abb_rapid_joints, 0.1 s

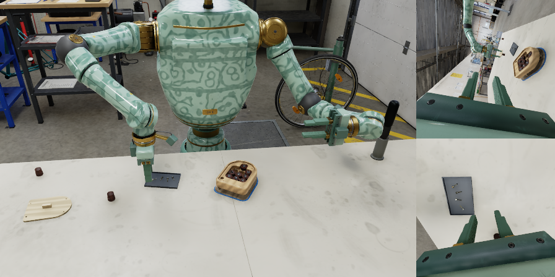R joints 111 41 -127 103 -107 70 -51, 483 -234 89, 0 0 -100, 100 0 0, 38. L joints 30 27 12 79 164 -133 66, 474 269 216, 1 -100 0, -1 0 -100, 32. Torso joints 291. Camera 1355 -145 756, -84 10 -53, 11 99 0
T_ROB_R: MoveAbsJ [110.5,41.4,-127.0,102.9,-106.7,69.8,-51.4], vmax, fine, tool0;
T_ROB_R: g_MoveTo 38.0;
T_ROB_L: MoveAbsJ [30.1,27.1,11.9,79.4,164.0,-132.6,65.6], vmax, fine, tool0;
T_ROB_L: g_MoveTo 32.3;
Set_torso [291.2];

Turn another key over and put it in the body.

T_ROB_R: MoveAbsJ [109.5,48.1,-126.1,100.5,-107.6,71.8,-60.4], vmax, fine, tool0;
T_ROB_L: MoveAbsJ [30.1,27.0,11.8,78.8,164.0,-132.9,65.3], vmax, fine, tool0;
Set_torso [294.2];
